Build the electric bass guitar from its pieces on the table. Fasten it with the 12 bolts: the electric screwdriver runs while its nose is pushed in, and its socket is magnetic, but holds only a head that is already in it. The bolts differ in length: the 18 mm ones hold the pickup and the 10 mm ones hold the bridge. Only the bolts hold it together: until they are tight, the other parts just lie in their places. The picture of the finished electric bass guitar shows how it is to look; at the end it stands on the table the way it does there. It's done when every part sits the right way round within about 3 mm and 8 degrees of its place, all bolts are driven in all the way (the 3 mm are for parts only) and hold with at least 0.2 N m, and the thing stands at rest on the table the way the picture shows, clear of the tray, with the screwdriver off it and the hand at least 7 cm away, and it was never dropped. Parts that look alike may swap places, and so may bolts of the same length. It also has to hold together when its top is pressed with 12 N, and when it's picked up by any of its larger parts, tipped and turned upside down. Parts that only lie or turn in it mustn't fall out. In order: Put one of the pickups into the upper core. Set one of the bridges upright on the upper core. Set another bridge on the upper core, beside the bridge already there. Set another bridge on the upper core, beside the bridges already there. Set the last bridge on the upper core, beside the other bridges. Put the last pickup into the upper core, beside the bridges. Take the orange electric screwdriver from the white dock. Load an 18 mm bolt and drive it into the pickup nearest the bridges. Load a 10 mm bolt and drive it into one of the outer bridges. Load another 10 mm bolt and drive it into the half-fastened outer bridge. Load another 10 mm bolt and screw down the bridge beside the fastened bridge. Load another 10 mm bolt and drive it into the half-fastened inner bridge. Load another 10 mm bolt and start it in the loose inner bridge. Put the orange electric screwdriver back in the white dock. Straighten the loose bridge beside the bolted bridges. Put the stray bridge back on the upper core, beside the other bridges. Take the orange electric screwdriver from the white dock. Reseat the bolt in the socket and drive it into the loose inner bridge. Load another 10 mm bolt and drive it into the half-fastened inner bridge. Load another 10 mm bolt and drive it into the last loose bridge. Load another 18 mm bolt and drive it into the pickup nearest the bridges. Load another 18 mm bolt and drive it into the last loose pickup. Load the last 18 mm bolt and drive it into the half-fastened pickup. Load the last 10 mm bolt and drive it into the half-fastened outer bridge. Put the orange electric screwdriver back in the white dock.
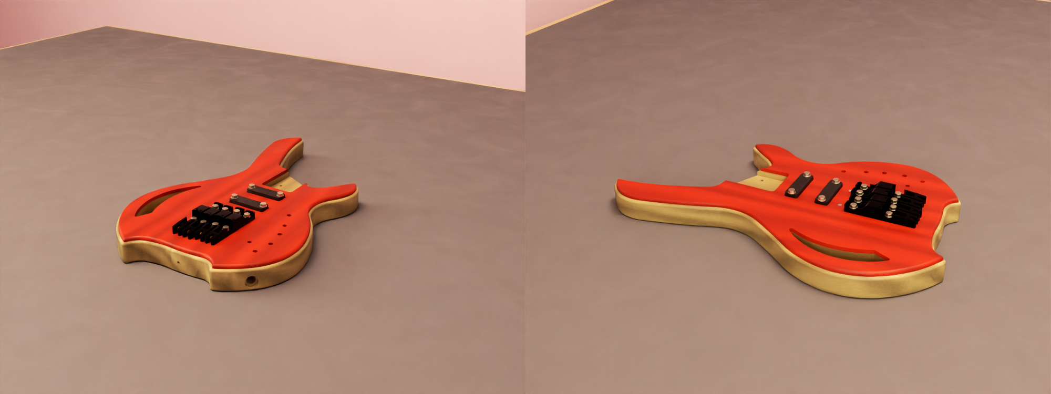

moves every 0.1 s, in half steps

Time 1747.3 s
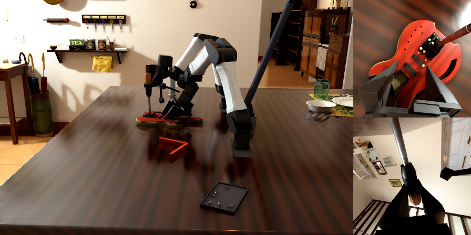C517 R468588652464493407593500464027 L489626643454588488475500597072

hold
hold
hold
hold
hold
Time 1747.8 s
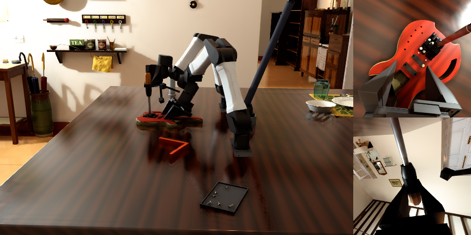C517 R468588652464493407593500464027 L489626643454588488475500597072

hold
hold
hold
hold
hold
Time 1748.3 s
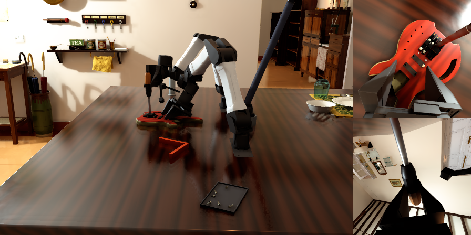C517 R468588652464493407593500464027 L489626643454588488475500597072

hold
hold
hold
hold
hold
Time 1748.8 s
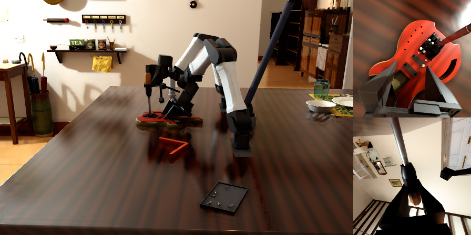C517 R468588652464493407593500464027 L489626643454588488475500597072

hold
hold
hold
hold
hold
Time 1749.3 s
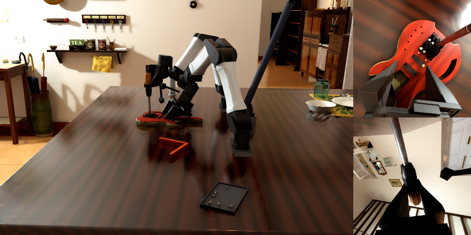C517 R468588652464493407593500464027 L489626643454588488475500597072

hold
hold
hold
hold
hold
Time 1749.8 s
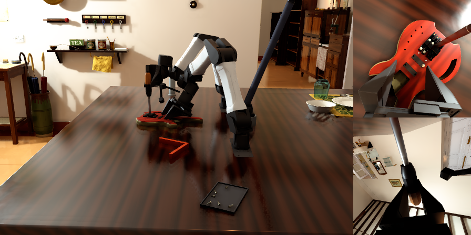C517 R468588652464493407593500464027 L489626643454588488475500597072

hold
hold
hold
hold
hold
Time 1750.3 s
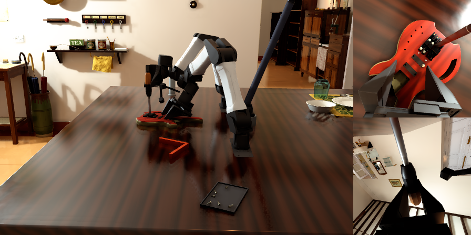C517 R468588652464493407593500464027 L489626643454588488475500597072

hold
hold
hold
hold
hold
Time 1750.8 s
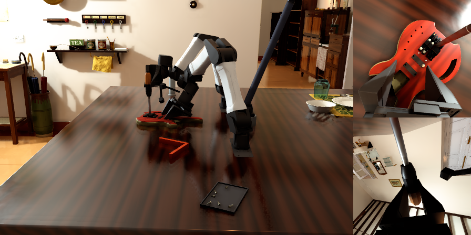C517 R468588652464493407593500464027 L489626643454588488475500597072

hold
hold
hold
hold
hold
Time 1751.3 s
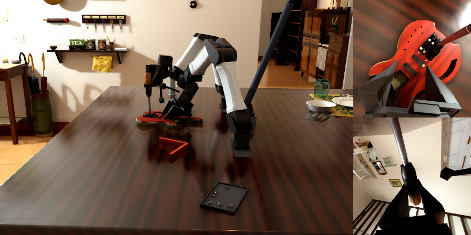C517 R468588652464493407593500464027 L489626643454588488475500597072

hold
hold
hold
hold
hold
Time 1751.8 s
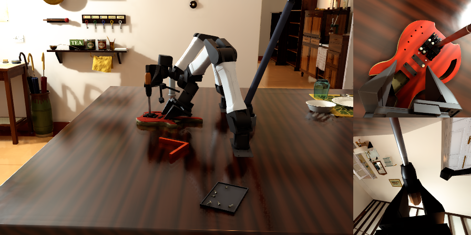C517 R468588652464493407593500464027 L489626643454588488475500597072

hold
hold
hold
hold
hold
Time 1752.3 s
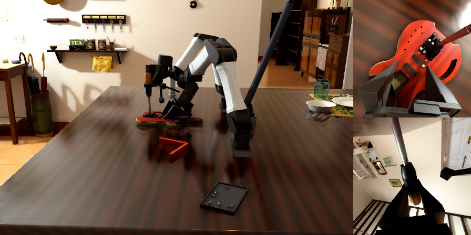C517 R468588652464493407593500464027 L489626643454588488475500597072

hold
hold
R501440498493496531500
R497440498492500529500
R494444498493502527500
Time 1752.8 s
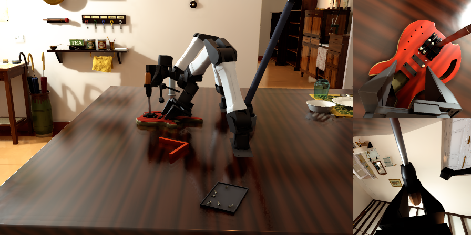C517 R468588652464493407593500464027 L489626643454588488475500597072

R494450498493502524500
R496458499495500521500
R497466498496500519500
R499472497497498515500
R499478497498498513500
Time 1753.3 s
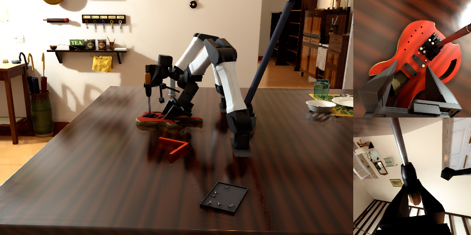C517 R468589652463493407593499463027 L489626643454588488475500597072

R501484498498498510500
R501486498499498509500
R501490498
R501490498500498507500
hold
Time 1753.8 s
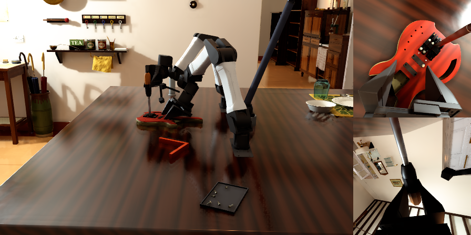C517 R468589652463493407593498463027 L489626643454588488475500597072

hold
hold
hold
hold
hold
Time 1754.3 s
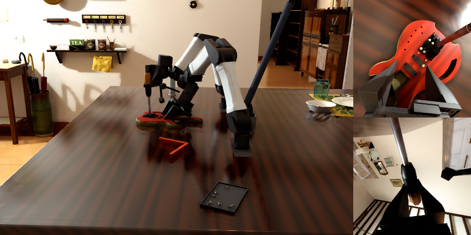C517 R468589652463493407593498463027 L489626643454588488475500597072

hold
hold
hold
hold
hold
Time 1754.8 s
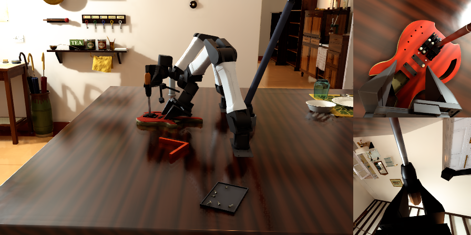C517 R468589652463493407593498463027 L489626643454588488475500597072

hold
hold
hold
hold
hold
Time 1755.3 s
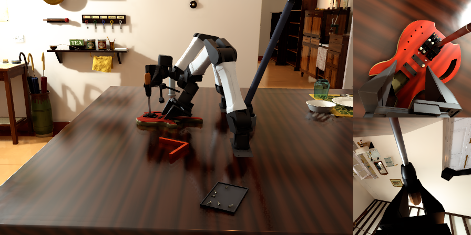C517 R468589652463493407593498463027 L489626643454588488475500597072

hold
hold
hold
hold
hold
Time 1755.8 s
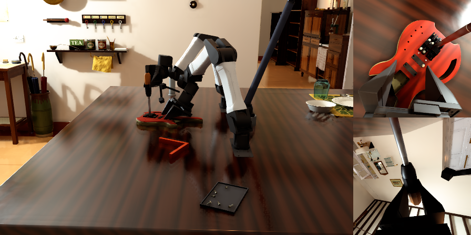C517 R468589652463493407593498463027 L489626643454588488475500597072

hold
hold
hold
hold
hold
